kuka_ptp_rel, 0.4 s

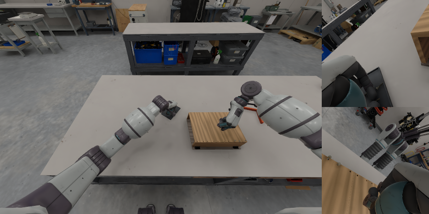R joints 44 61 -30 102 106 -101 -134, 515 -350 130, 15 38 -91, -91 41 1, 0, tips 47 78 127, 30 52 80, 7 50 80. L joints 49 15 -47 93 22 -64 15, 703 -85 2, 4 -3 -100, -83 55 -4, 0, tips 24 -45 133, 27 -72 135, 9 -54 93. Torso joints 504. Base. Head 0 50. Camera 176 0 708, 64 0 -77, 0 -100 0

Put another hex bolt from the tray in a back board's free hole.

L: PTP_REL {A1 -0.03, A2 -0.02, A3 -0.01, A4 -0.11, A5 -0.02, A6 0.12, A7 -0.03}
L: SET_thumb({thumb_x 0.0, thumb_y -3.1, thumb_z -2.0})
L: SET_index({index_x 1.2, index_y 3.3, index_z -2.2})
L: SET_middle({middle_x 0.1, middle_y 0.9, middle_z -5.4})
